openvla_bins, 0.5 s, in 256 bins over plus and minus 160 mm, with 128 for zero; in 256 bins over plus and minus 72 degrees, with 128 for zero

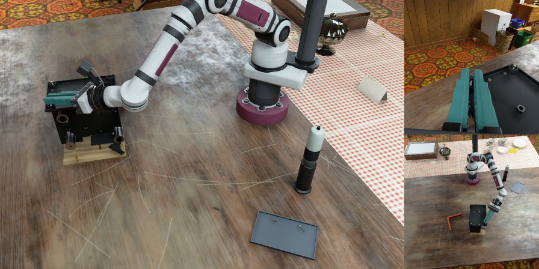R -371 -88 963, -91 -1 41, 33 -62 71, 6. Camera 795, 1 -75 -66

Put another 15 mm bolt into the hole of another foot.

128 130 131 128 128 128 0
